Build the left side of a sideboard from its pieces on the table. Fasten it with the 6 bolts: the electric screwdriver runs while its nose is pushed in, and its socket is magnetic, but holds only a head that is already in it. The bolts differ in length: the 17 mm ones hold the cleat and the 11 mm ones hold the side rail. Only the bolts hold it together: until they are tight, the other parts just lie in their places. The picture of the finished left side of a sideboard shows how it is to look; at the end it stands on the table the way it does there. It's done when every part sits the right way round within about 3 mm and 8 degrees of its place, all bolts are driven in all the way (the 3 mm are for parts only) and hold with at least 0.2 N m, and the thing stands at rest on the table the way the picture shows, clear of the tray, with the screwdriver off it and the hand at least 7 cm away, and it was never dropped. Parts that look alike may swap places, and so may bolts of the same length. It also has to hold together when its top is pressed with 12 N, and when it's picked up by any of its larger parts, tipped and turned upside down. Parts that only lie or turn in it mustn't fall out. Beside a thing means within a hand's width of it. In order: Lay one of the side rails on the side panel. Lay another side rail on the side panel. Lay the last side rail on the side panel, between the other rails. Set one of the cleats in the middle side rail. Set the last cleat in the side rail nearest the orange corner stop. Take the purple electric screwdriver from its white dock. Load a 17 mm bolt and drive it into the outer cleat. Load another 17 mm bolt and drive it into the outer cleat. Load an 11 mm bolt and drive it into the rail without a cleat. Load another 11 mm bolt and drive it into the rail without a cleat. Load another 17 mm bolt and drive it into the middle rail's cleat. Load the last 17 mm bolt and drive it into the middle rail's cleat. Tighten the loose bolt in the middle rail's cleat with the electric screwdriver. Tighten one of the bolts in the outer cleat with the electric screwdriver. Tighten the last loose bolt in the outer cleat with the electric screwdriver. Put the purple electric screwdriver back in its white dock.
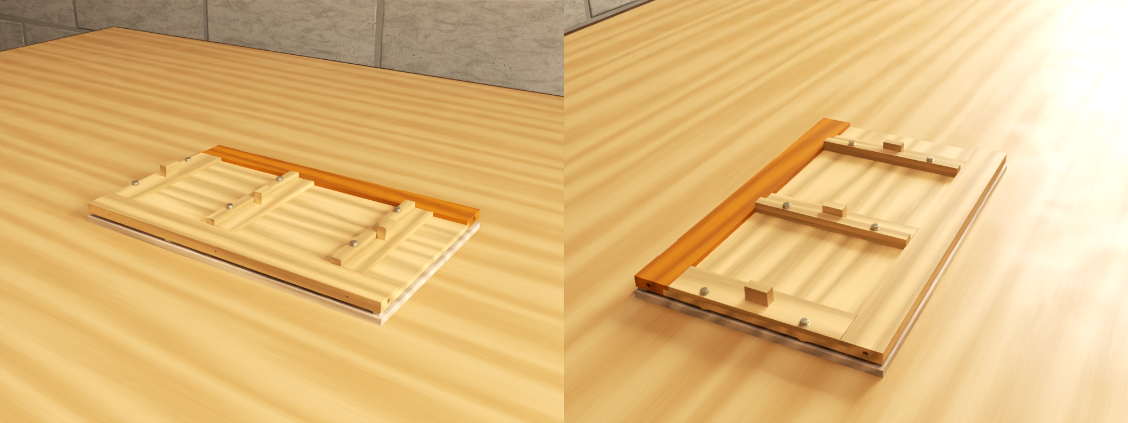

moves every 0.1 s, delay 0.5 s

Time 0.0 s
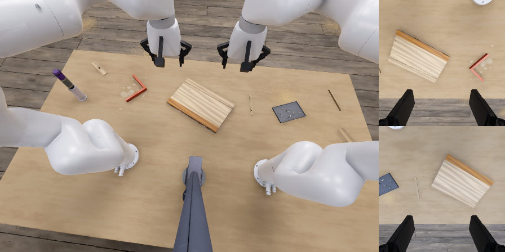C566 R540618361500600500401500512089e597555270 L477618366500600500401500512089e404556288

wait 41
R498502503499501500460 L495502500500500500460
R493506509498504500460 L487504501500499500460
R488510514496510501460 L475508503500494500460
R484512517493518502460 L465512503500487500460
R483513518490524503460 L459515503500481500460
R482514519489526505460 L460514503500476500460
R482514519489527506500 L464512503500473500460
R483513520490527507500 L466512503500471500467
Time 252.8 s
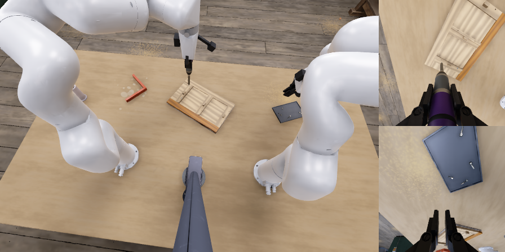C566 R616669367469595510468500405011e567559297 L496641390500600500488500401029e431556308

R505508497500530500500
R503508498500531500500
R503507499500531499500
R503508498500530499500
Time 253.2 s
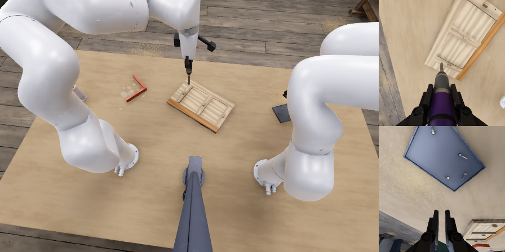C566 R617672367474594524432500427011e560561297 L496641390500600500488500401029e431556308

R503508498500530500500e481510497
R503508497500530500500
R503507498500530500500
R503508498500529499500
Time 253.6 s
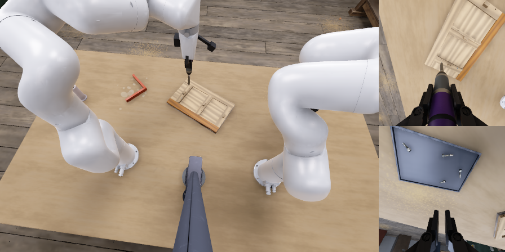C566 R619675366487594532407500464011e551565297 L496641390500600500488500401029e431556308

R504508498500528499500
R503509498500525500500
R503510497500522500500
R503511497500517500500
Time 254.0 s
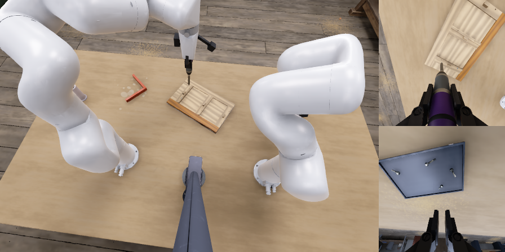C566 R620678365499594534400499500011e543570296 L496641390500600500488500401029e431556308

R502511498500510499500
R501509500500504499500
hold
R500502500
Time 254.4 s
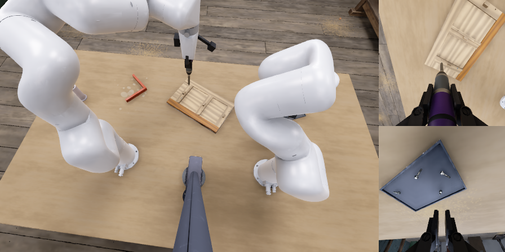C566 R621682364513594531408500540011e537575297 L496641390500600500488500401029e431556308

hold
hold
hold
hold
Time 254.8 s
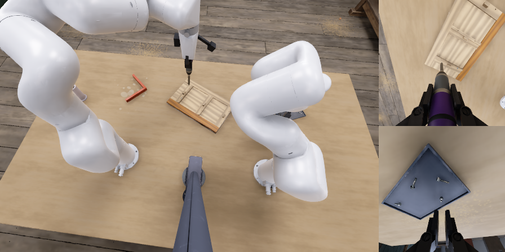C566 R622685363516594530411500545011e536577299 L496641390500600500488500401029e431556308

hold
hold
hold
hold
hold
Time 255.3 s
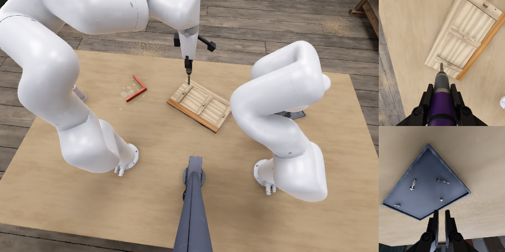C566 R622685364516594530411500545011e536577300 L496641390500600500488500401029e431556308

hold
hold
hold
hold
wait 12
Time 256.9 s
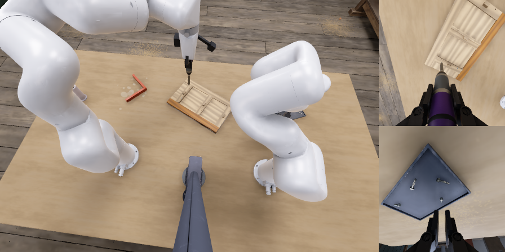C566 R622685364516594530411500545011e536577300 L496641390500600500488500401029e431556308

hold
hold
hold
hold
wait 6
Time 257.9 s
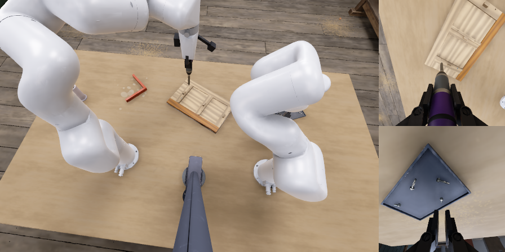C566 R622685364516594530411500545011e536577300 L496641390500600500488500401029e431556308

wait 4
R501505500500501500500 L502502500
R502509501500502500500 L504506499
R502511501 L504508499
R501509501 L502507500
R500506500 L500505501
R500504500501500500497 L500504500
R500502500501500500505 L500502500
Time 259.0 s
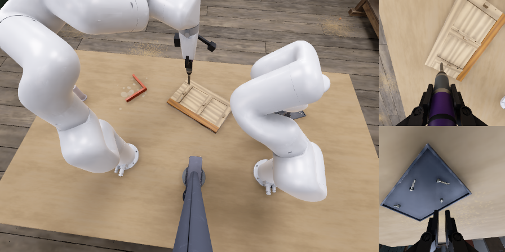C566 R622687364516594530411500546011e536577301 L497642390500600500488500401029e432556308

L500502500
hold
L500501499
hold
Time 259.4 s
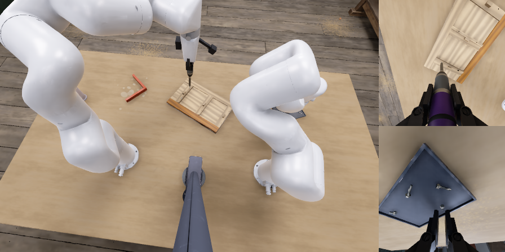C566 R622690364516594531411500546011e537578304 L497645390500600500488500401029e433556308

L500500500
R500501500
R500502500 L500500501
hold
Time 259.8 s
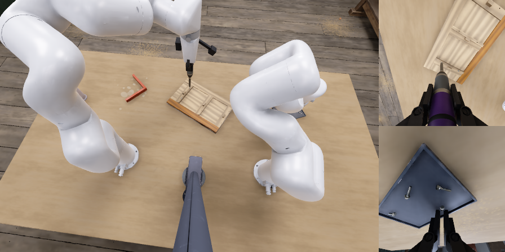C566 R622690364516594531411500547006e537578304 L497646390500600500488500401029e433556309

L500501500
hold
L500501500
L500501500
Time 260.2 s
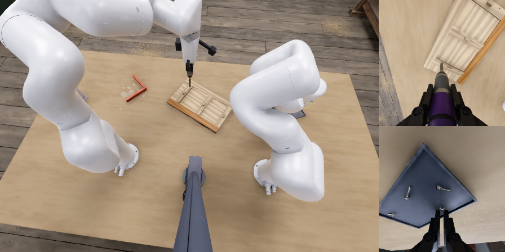C566 R622690364516594531411500546006e537578304 L497646390500600500488500401029e433556309

L500501500
hold
hold
hold
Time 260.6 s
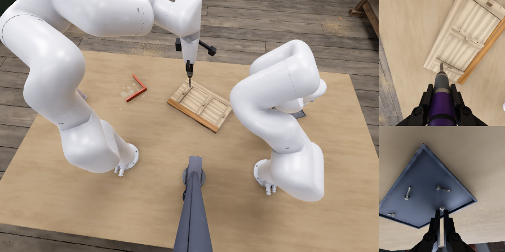C566 R622690364516594531411500546006e537578304 L497647390500600500488500401029e433556309

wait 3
L500500500
hold
hold
L500500500
hold
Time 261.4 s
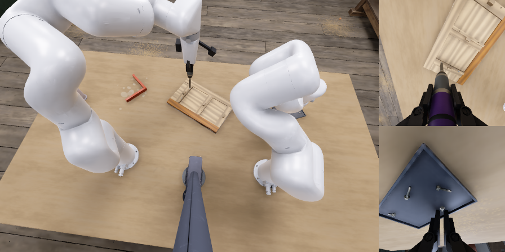C566 R622690364516594531411500546006e537578304 L497647390500600500488500401029e433556309

hold
hold
hold
hold
hold
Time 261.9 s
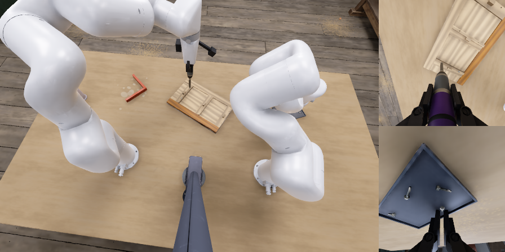C566 R622690364516594531411500546006e537578304 L497648390500600500488500401029e434556309

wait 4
L500500500
L500501500
L500502501
L500502501
L500503500
L499504499
L499505498
L499506498
L499507498
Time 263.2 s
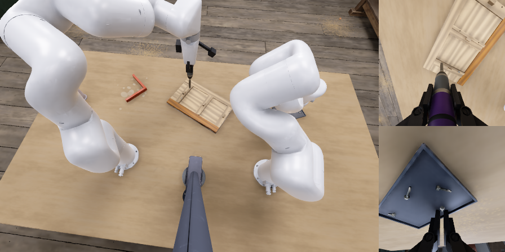C566 R622690364516594531411500546006e537578304 L497649390500600500488500401029e434556309

L499508498
hold
hold
L498506498
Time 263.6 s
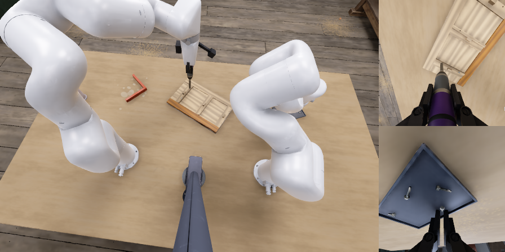C566 R622690364516594531411500546006e537578304 L497650390501600500488500401029e434556309

hold
hold
hold
hold
